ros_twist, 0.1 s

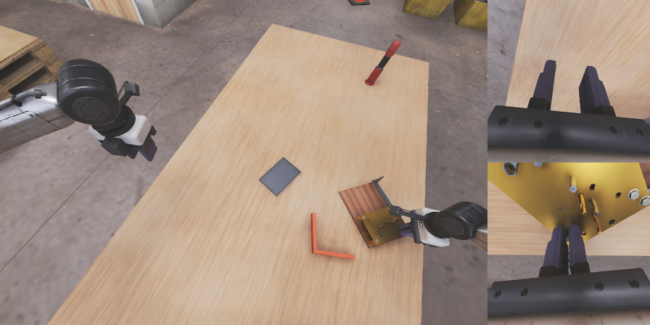R 335 -524 58, 0 0 -100, 98 -21 0, 6. L 451 251 319, 0 1 -100, -12 -99 -1, 32. Base. Head 2 62. Camera 224 2 704, 47 2 -88, 3 -100 0

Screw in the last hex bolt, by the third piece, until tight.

right_twist: {linear: {x: 0.000, y: 0.000, z: 0.000}, angular: {x: 0.00, y: 0.00, z: -0.61}}
right_gripper: {position: 0.012}
left_twist: {linear: {x: 0.000, y: 0.000, z: 0.000}, angular: {x: 0.00, y: 0.00, z: 0.00}}
left_gripper: {position: 0.032}
cmd_vel: {linear: {x: 0.000, y: 0.000}, angular: {z: 0.00}}
head: {pan: 0.00, tilt: 0.00}
